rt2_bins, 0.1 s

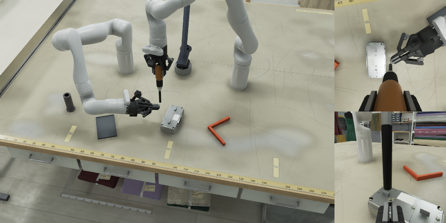R 426 -68 104, -41 88 -24, 91 42 0, 2. L 410 -42 325, 2 0 -100, -15 -99 -1, 36. Camera 1592 259 1328, -68 -15 -72, -21 98 -1

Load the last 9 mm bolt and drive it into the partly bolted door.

0 128 128 128 128 128 128 255 130 127 126 128 128 128 254
